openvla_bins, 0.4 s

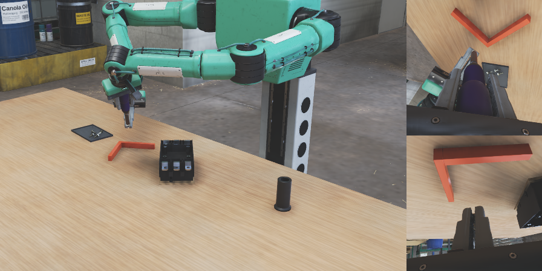R -260 -39 1793, 1 93 -36, 100 0 4, 4. L -253 -104 1668, -3 54 84, -90 34 -26, 35. Camera 1479, 1 -93 -37

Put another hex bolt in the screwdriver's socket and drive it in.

128 128 128 128 128 128 0 127 127 129 127 143 152 1
